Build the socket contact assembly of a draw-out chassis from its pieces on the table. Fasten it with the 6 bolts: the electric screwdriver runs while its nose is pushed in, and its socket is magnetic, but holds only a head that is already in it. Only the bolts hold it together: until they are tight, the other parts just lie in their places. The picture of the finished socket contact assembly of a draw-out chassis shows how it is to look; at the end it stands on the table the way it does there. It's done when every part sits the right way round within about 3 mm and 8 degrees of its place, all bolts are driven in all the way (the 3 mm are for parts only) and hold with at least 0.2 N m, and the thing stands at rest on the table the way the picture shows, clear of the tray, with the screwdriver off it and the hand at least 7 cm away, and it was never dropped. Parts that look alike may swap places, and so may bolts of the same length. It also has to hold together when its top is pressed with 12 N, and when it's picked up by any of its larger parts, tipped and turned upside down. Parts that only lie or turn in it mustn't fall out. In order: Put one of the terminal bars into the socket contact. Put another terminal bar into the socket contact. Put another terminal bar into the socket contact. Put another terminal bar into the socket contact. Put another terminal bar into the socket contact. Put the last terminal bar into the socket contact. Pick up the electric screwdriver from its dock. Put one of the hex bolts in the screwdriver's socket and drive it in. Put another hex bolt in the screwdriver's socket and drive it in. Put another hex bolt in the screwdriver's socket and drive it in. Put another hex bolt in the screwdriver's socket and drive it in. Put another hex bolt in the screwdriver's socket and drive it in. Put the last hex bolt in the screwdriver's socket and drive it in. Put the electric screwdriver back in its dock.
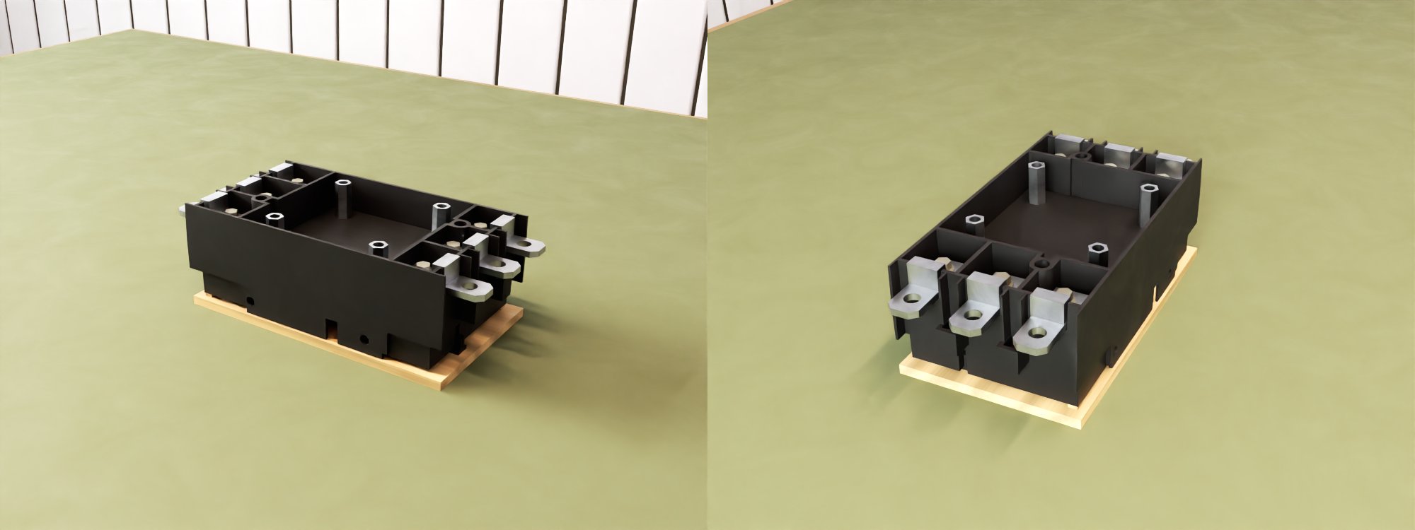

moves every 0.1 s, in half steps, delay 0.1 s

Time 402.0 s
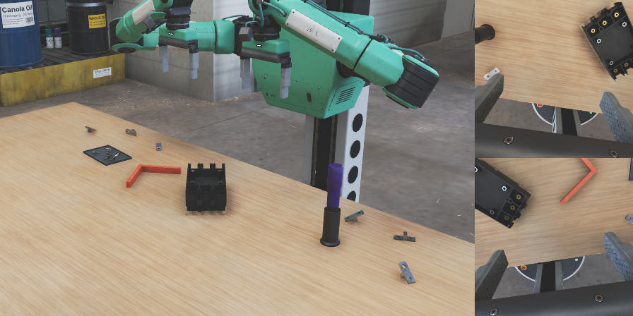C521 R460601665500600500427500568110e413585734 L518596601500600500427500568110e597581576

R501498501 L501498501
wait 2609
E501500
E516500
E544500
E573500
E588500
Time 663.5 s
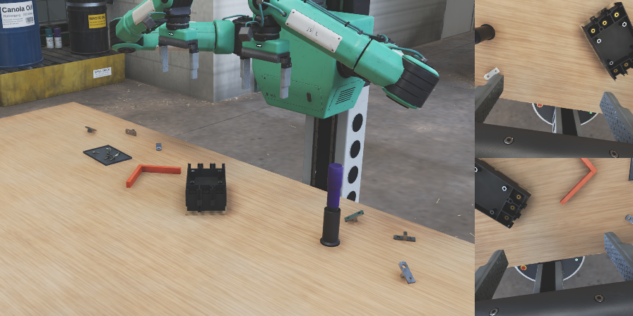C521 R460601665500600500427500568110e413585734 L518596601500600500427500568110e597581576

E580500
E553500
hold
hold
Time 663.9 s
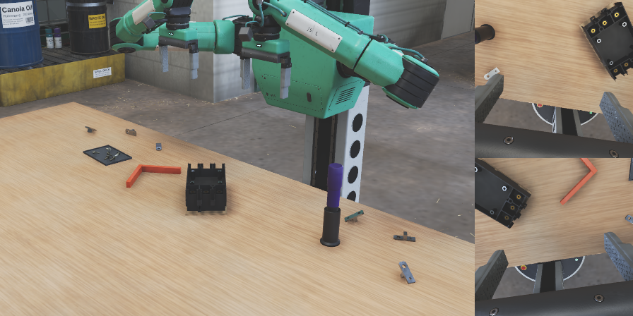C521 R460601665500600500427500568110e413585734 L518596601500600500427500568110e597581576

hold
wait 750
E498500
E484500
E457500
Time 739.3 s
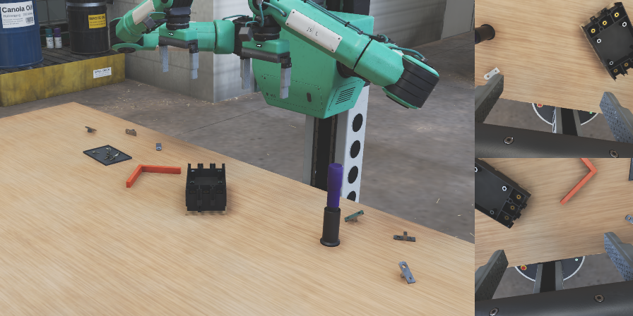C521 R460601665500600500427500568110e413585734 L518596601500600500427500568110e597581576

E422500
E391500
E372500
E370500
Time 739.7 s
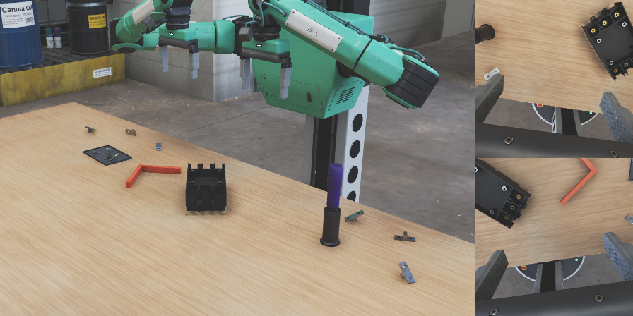C521 R460601665500600500427500568110e413585734 L518596601500600500427500568110e597581576

E385500
E414500
hold
hold
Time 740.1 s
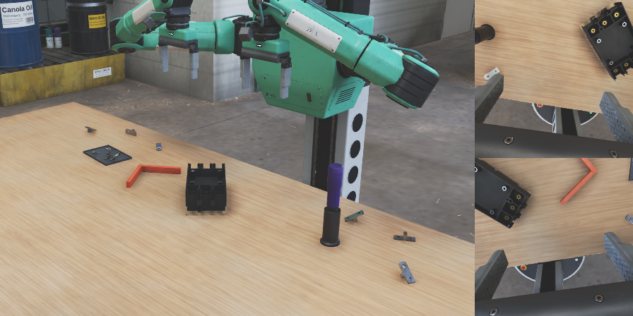C521 R460601665500600500427500568110e413585734 L518596601500600500427500568110e597581576

hold
hold
hold
hold
hold
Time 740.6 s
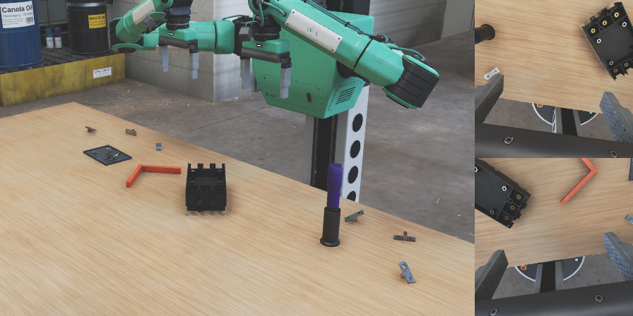C521 R460601665500600500427500568110e413585734 L518596601500600500427500568110e597581576

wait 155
E509500
E532500
E564500
E589500
E596500
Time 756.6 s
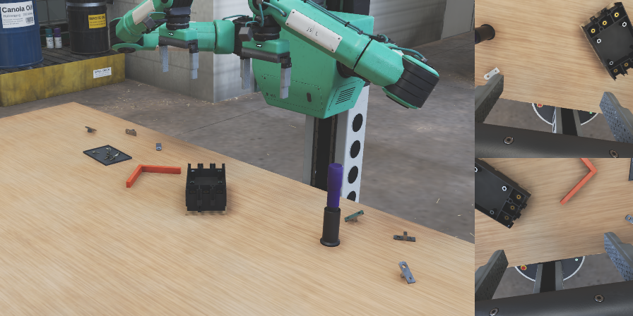C521 R460601665500600500427500568110e413585734 L518596601500600500427500568110e597581576

E579500
hold
hold
hold
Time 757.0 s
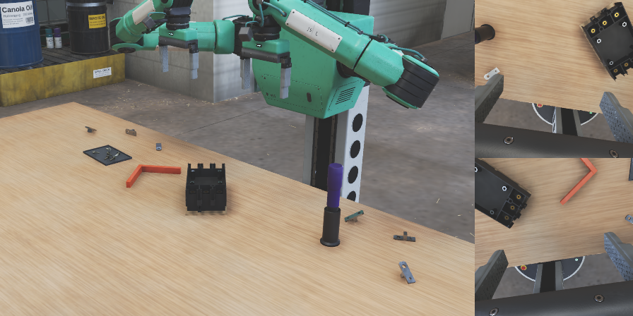C521 R460601665500600500427500568110e413585734 L518596601500600500427500568110e597581576

hold
hold
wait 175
R500494503 L500494503
R500480503e500484500 L500480503e497482500
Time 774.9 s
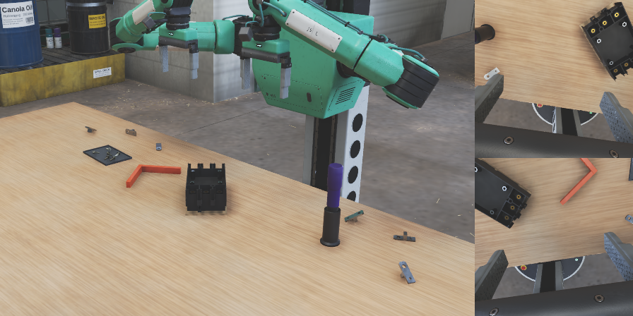C521 R460601665500600500427500568110e413585734 L518596601500600500427500568110e597581576

R501462501e500464500 L503462503e497464500
R503448503e500450500 L503448503e500450500
R503444503e500446500 L503444503e497446500
R501444501e500446500 L501442501e497446500
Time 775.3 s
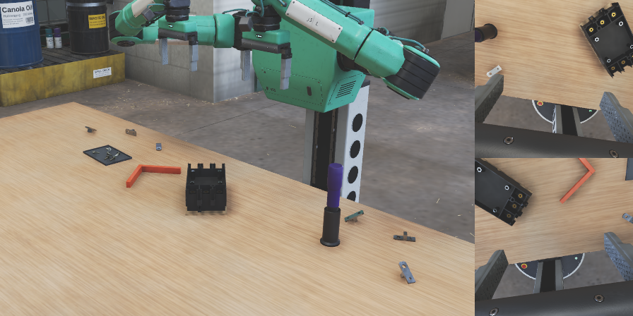C521 R460594665500600500427500568110e413578734 L518589601500600500427500568110e597574576

R501450501 L500450503e497452500
R500462503 L500462503
R500480503 L500480503
hold
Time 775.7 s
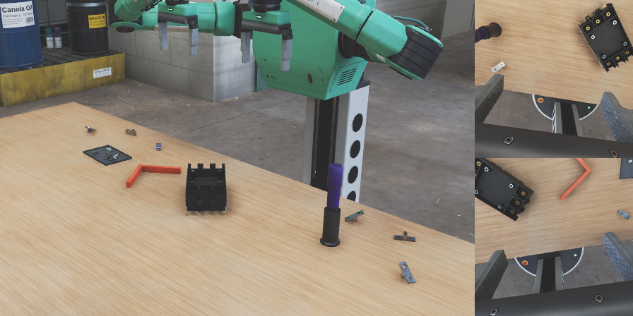C521 R460584665500600500427500568110e413568734 L518579602500600500427500568110e597564576

hold
R503498503
hold
L503498503
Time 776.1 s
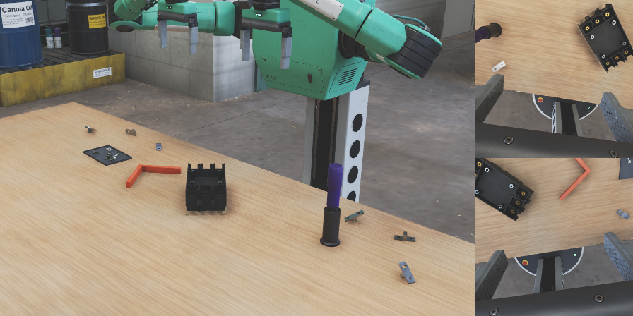C521 R460583665500600500427500568110e413568734 L517578601500600500427500568110e597564576

hold
hold
L501498501
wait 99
L504504502500500500460e507494502
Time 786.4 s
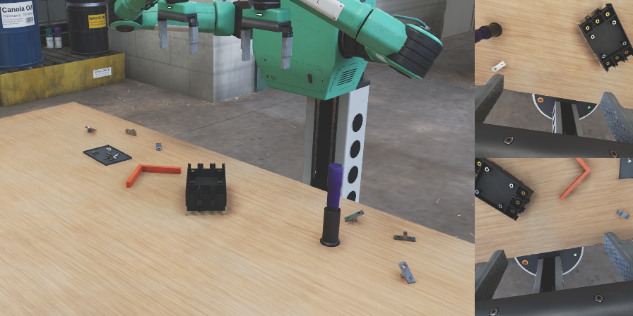C521 R460583665500600500427500568110e413568734 L518578601500600500427500568110e597564576

L513518502500502500460e523490501
L525534501500506500460e545490501
L543554495499512501460e569486503
L555572491500520500461e583498506
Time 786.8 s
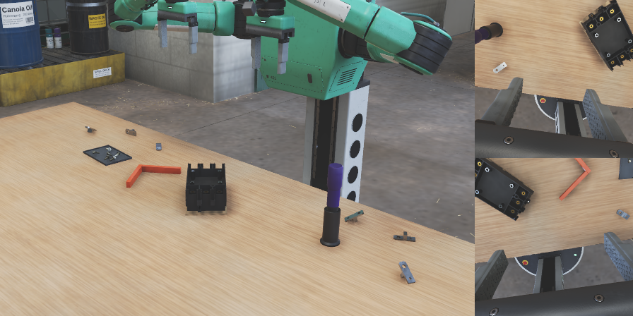C521 R460583665500600500427500568110e413568734 L521584601500600500429500570058e602562576

L561582492500526500500
L562590493500528500500
L564592494500528500500e579544510
L568592496500528500500
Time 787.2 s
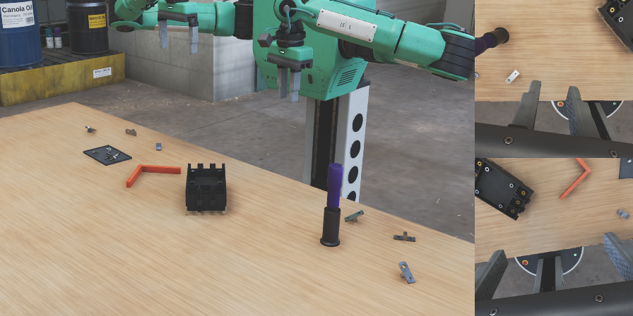C521 R460583665500600500427500568110e413568734 L533601599500600500443500582030e619566577

L567590497500530500500
L564590497500530500500
L558588497500528500500
L558590497500528500500
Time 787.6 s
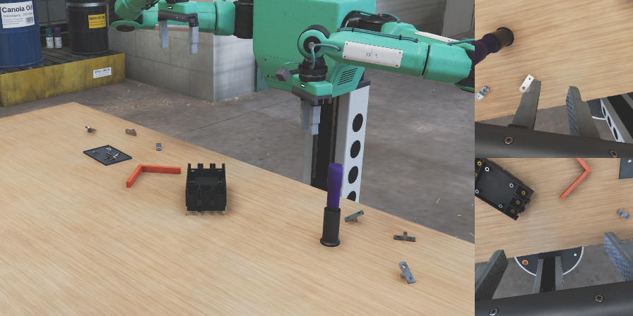C521 R460583665500600500427500568110e413568734 L547621598500600500462500592030e636574582

L559590499500528500500
L562592499500528500500
L564592500500528500500
L562596499500528500500
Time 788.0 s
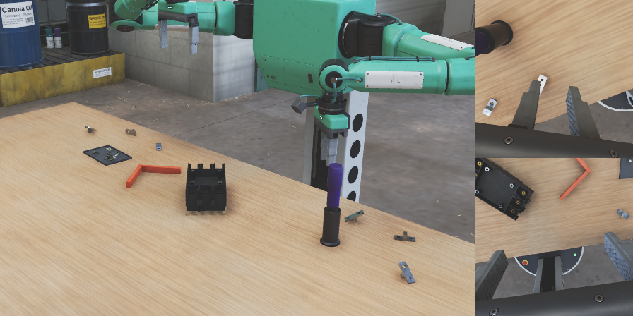C521 R460583665500600500427500568110e413568734 L560641597500600500481500598030e651579588

L558598497500528500500
L552596497497526500500
L544584500497520500500
L532564502500514500500
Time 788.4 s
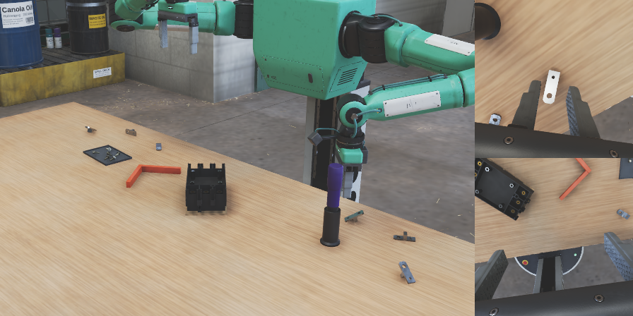C521 R460583665500600500427500568110e413568734 L571662596500600500501500600030e661581595

L517546503
L507528504
hold
L500500503
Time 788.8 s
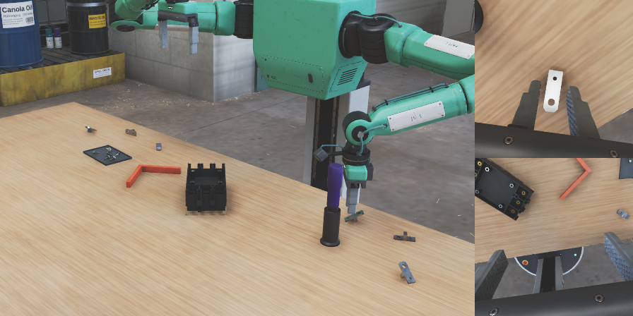C521 R460583665500600500427500568110e413568734 L575671596500600500505500600030e662583596

hold
hold
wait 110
R501502504500500500460 L499500501
R504512504501502499460e498494510 L497508503
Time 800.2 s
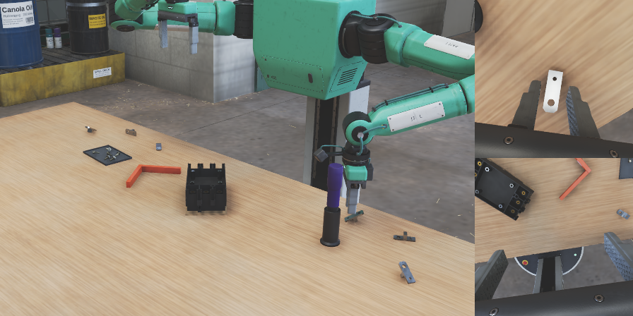C521 R460583665500600500427500568110e413568734 L575671597500600500505500600030e662583596

R507524507504504493460e497486517 L496516504e488506490
R510536510510506488460e495490518 L496520504
R512546510515510481472e495494515 L496520501
R515558510519514476500e498496516 L497524503e489514494
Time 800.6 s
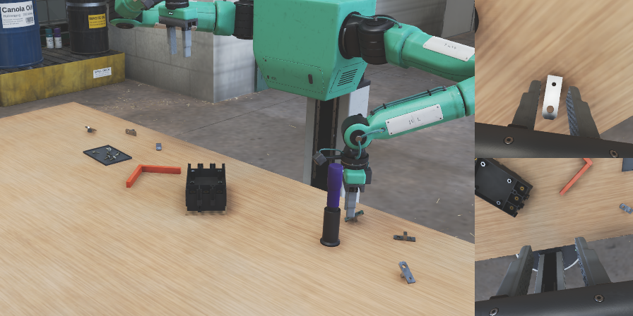C521 R462588666505600504428500570037e412566737 L574674597500600500505500600030e660583595

R517558512522514474500e498492516 L500520500
R514558512525514474500e498502507 L501512501
R512558510523514475500 L500502500499500501470
R511562509523514475500
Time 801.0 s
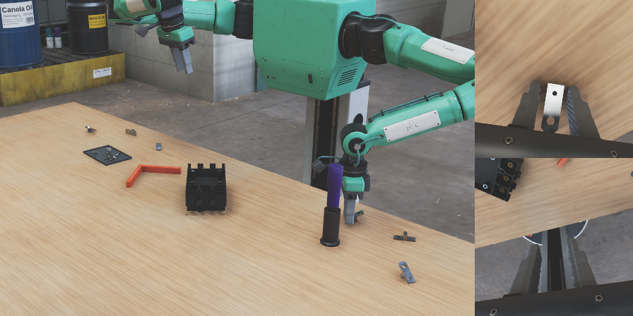C521 R465600668523596518436501577030e412565740 L574678596500600500505500600030e659585594

R511564509525514477500 L500500503
R511564509527514477500
R510562510526512478500e502544490
R510560513526510478500 Le497504497
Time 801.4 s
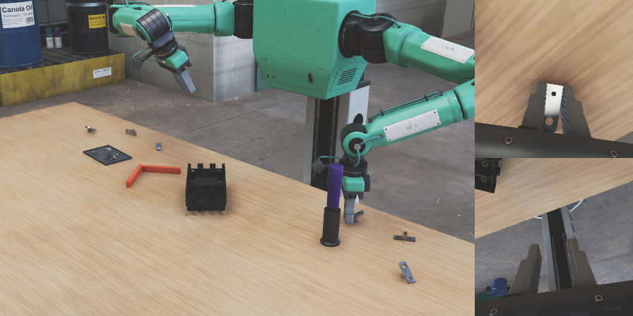C521 R467614669542585532444496583030e412575738 L574678596500600500505500600017e659585594

R510560513527510479500 L500496503
R511560512529512478500 L498486504
R513562507529512478500 L493474510499504499500
R515560507529510478500 L480462522494512497500
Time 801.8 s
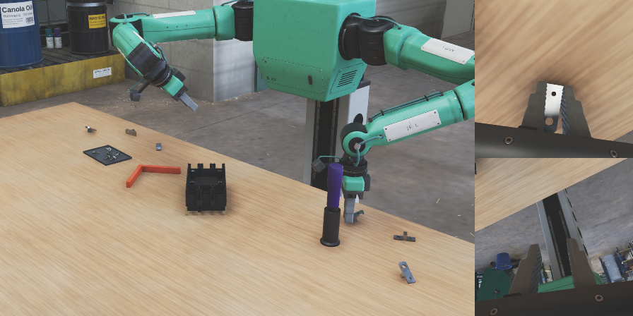C521 R469627671557570544449488585030e412585736 L574677597499600500505500600017e659585594

R517558509527508482500 L465462533490522496500
R518554513524506485500 L458470540489530494500
R518544513519504488500e512534489 L452478543486536494500
R518528516510502493500 L454482541486536494500
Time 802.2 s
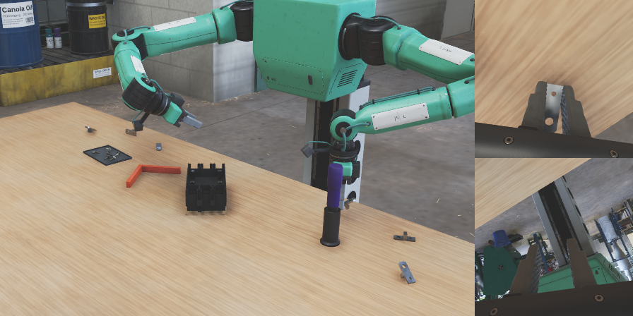C521 R473639672568551552452477585030e415596733 L567671602502600494520505598017e653586590

R517516517 L454484541486536494500
R511506512500500500500 L455486540487536495500
L452486540486536497500
L454486541486536497500
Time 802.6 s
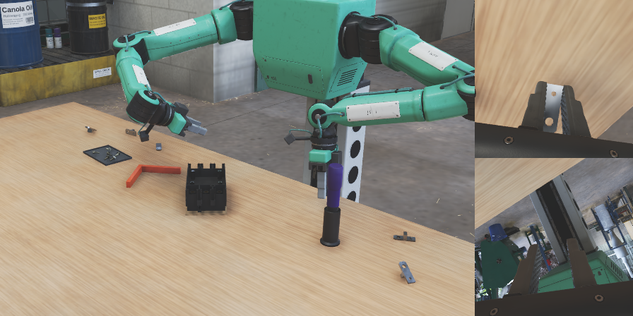C521 R476644675570546554452475584030e416599734 L558668610503599484545513588017e639590584

L454488544485536495500
L455490543485536495500
L454492541485536495500
L454492539484534498500
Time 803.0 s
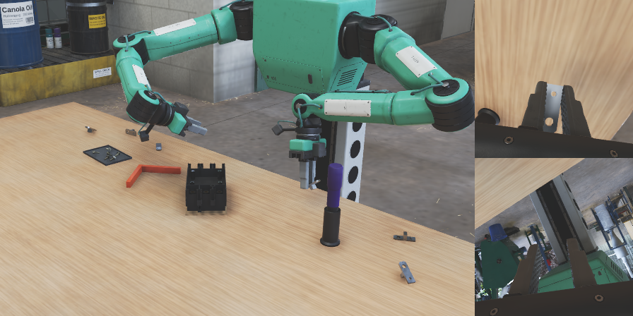C521 R476644674570546554452475584030e416599734 L548665619500596473567520572017e620595579

L454492539484534498500
L452490540484534498500
L451490541483536497500
L455492543483536500500
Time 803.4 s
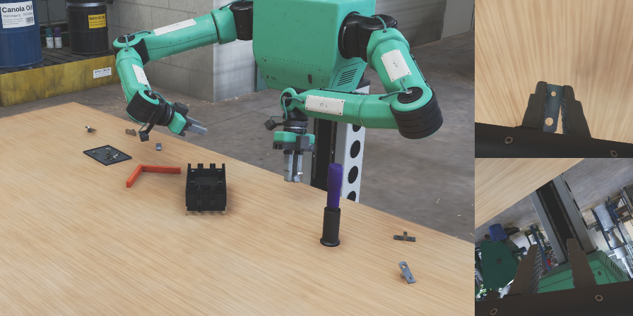C521 R476643675570546554452475584030e416599734 L538664627494593463583526550017e601599578

L457492541483536500500
L458492540483534500500
L457492541482534501500
L457494539482534501500
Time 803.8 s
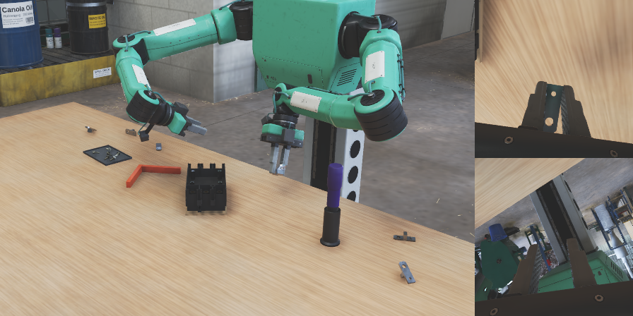C521 R476643675570546554452475584030e416599734 L528663635484588455593530524017e582601580

L455496537482534501500
L454494539482534504500
L454492541482534504500
L452492540482534504500
